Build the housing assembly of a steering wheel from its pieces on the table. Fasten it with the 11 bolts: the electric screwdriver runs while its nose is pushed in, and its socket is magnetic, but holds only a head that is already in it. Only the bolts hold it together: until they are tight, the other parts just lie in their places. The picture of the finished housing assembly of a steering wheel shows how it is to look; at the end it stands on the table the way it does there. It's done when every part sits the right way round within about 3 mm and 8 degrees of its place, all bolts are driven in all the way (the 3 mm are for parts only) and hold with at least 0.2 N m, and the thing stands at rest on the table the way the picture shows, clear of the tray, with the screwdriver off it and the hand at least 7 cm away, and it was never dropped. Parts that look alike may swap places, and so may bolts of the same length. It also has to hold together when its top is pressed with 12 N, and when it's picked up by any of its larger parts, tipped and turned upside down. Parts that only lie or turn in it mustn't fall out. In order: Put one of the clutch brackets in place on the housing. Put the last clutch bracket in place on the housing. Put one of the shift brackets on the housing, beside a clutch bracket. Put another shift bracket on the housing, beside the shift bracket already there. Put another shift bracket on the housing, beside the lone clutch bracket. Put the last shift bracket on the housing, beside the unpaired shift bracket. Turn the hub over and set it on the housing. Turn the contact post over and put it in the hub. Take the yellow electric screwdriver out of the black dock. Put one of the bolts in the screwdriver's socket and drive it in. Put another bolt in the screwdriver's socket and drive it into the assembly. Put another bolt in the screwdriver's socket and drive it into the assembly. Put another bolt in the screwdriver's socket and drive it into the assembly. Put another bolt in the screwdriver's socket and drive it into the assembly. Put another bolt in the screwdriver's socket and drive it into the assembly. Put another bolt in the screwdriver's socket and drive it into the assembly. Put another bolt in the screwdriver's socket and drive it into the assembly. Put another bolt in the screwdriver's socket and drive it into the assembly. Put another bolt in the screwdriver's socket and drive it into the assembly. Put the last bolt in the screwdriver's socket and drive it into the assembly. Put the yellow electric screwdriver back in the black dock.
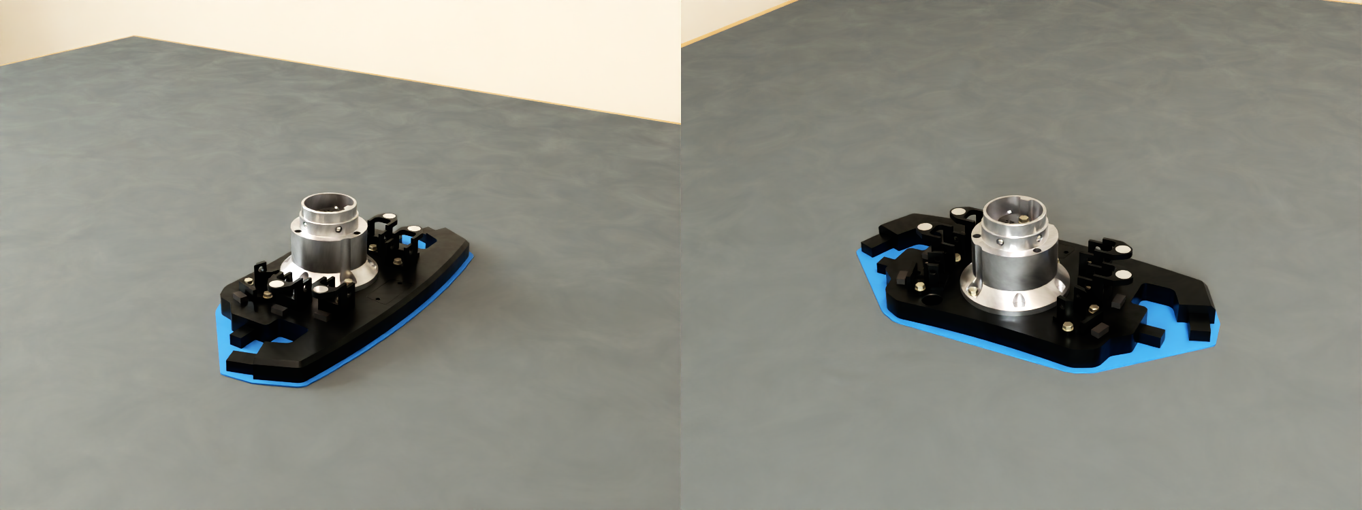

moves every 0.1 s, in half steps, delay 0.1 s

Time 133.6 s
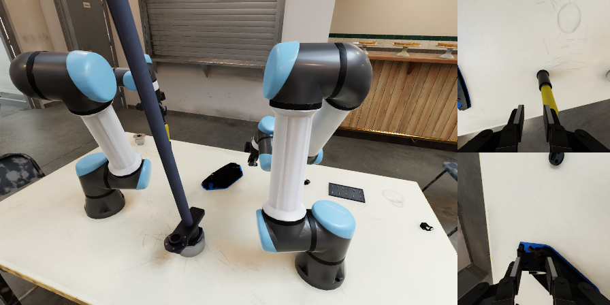C528 R522644495481583552482549415032 L411606534509599511420500561026

R413504472481522544500 L432460545485500511500
R414508471479520543500 L447468534489500509500
R413514472476520543500 L463478524493500508500
R413520472475520542500 L474488517495500506500
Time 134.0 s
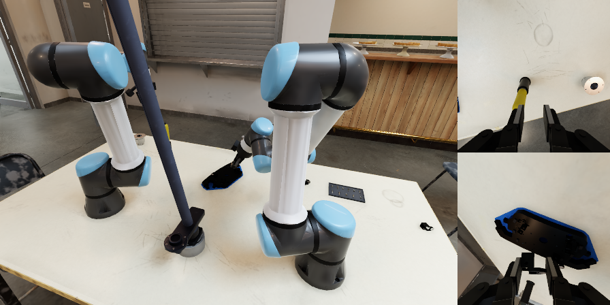C528 R503645488463581544455526415032 L397598542502600503420500560026

R429526478478518534500 L487496510
R454532486485512524500
R474532493493506515500
R490526499
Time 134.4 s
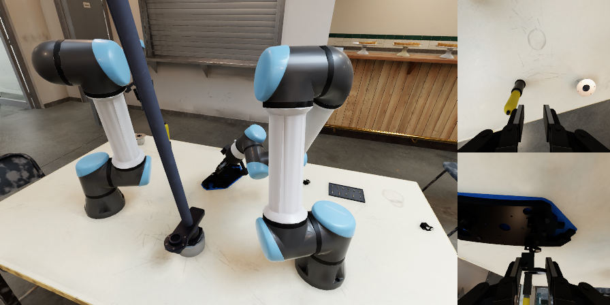C528 R489651484450578538442502419032 L395597544500600501420500560026

R499516502500500503500
hold
R500502500
hold
